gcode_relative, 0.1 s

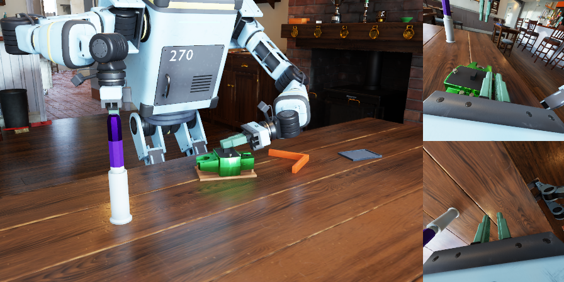R 417 -429 153, 0 0 -100, -90 43 0, 17. L 443 -103 74, -32 -92 -23, -95 32 0, 8. Base. Camera 1346 -773 405, -79 54 -28, 57 82 0

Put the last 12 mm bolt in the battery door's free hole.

T2 G91 G1 X-0.1 Y-0.2 Z-1.3 A0.2 B-0.1 C0.0 S0.2
